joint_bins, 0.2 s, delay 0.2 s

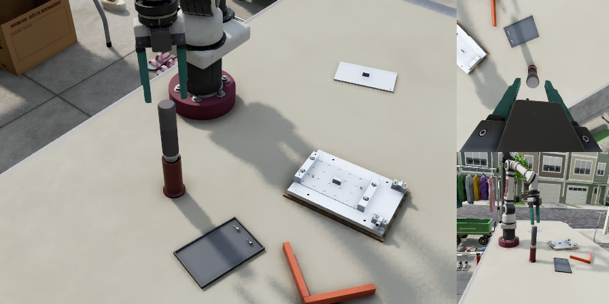R joints 62 -1 116 -15 68 -42, 165 -278 261, 11 -9 -99, -65 -76 0, 52. Camera 716 -785 821, -45 57 -69, 77 63 1

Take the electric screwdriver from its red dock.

128 135 139 135 107 133 166
